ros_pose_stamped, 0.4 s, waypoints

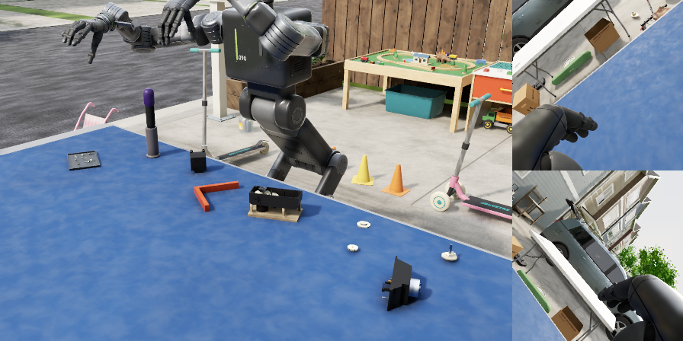R 564 -287 1117, 63 12 -77, 68 39 62, 96, tips 15 -12 123, 21 106 124, 4 106 125, -13 107 122, -28 104 102. L 483 89 1189, 0 0 -100, -100 0 0, 96, tips 15 12 123, 21 -106 124, 4 -106 125, -13 -107 122, -28 -104 102. Base. Camera 1495 1295 1423, -69 -62 -38, -67 74 0
right_pose: {position: {x: 0.5636, y: -0.2867, z: 1.1173}, orientation: {x: 0.500, y: 0.797, z: 0.231, w: 0.248}}
right_gripper: {position: 0.0960}
right_thumb: {thumb_x: 0.0150, thumb_y: -0.0120, thumb_z: 0.1231}
right_index: {index_x: 0.0211, index_y: 0.1057, index_z: 0.1242}
right_middle: {middle_x: 0.0040, middle_y: 0.1063, middle_z: 0.1253}
right_ring: {ring_x: -0.0125, ring_y: 0.1068, ring_z: 0.1216}
right_little: {little_x: -0.0282, little_y: 0.1044, little_z: 0.1022}
left_pose: {position: {x: 0.4827, y: 0.0887, z: 1.1887}, orientation: {x: 0.707, y: -0.707, z: 0.001, w: 0.002}}
left_gripper: {position: 0.0960}
left_thumb: {thumb_x: 0.0150, thumb_y: 0.0120, thumb_z: 0.1231}
left_index: {index_x: 0.0211, index_y: -0.1056, index_z: 0.1242}
left_middle: {middle_x: 0.0040, middle_y: -0.1062, middle_z: 0.1253}
left_ring: {ring_x: -0.0126, ring_y: -0.1069, ring_z: 0.1215}
left_little: {little_x: -0.0281, little_y: -0.1044, little_z: 0.1022}
base: {forward: 0.0000, left: 0.0000, turn_left: 0.000}

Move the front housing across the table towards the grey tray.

right_pose: {position: {x: 0.5054, y: -0.2536, z: 1.0633}, orientation: {x: 0.564, y: 0.797, z: 0.215, w: -0.010}}
right_thumb: {thumb_x: 0.0149, thumb_y: -0.0119, thumb_z: 0.1231}
right_index: {index_x: 0.0211, index_y: 0.1056, index_z: 0.1242}
right_middle: {middle_x: 0.0039, middle_y: 0.1062, middle_z: 0.1253}
right_ring: {ring_x: -0.0126, ring_y: 0.1067, ring_z: 0.1216}
right_little: {little_x: -0.0282, little_y: 0.1043, little_z: 0.1022}
left_pose: {position: {x: 0.4828, y: 0.0889, z: 1.1886}, orientation: {x: 0.707, y: -0.707, z: 0.001, w: 0.002}}
base: {forward: 0.0000, left: -0.0001, turn_left: 0.000}
